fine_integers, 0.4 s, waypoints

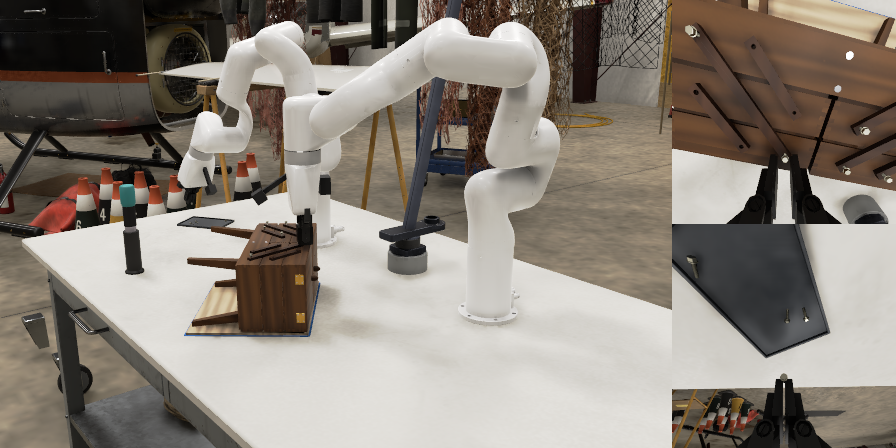R 233 -761 83, 11 -41 -91, 99 12 7, 2. L 359 83 183, 0 0 -100, -43 -90 0, 12. Camera 1191 1366 635, -56 -78 -27, -81 58 -2
23264,-76093,8285,18461,20440,-3291,182,35938,8340,18268,-30632,6947,-55,1228

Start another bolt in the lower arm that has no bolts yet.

26297,-72387,11544,20669,21818,171,0,35894,7470,21004,-31415,387,-76,1227
